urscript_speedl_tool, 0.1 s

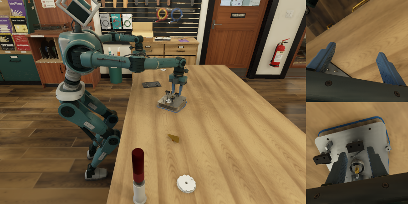R 166 533 1058, -1 100 0, 86 1 -52, 38. L -114 481 1499, 0 100 0, 69 0 72, 78. Base. Camera 605, 1 50 87, 100 -1 0

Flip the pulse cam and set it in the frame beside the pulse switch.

speedl(in_tool([-0.018, -0.014, -0.096, -0.01, 0.00, -0.04]), a=5) # right
rq_move(167) # right
speedl(in_tool([-0.148, 0.094, -0.011, 0.01, 0.00, -0.49]), a=5) # left
rq_move(55) # left
set_base([0.000, 0.000, 0.00])
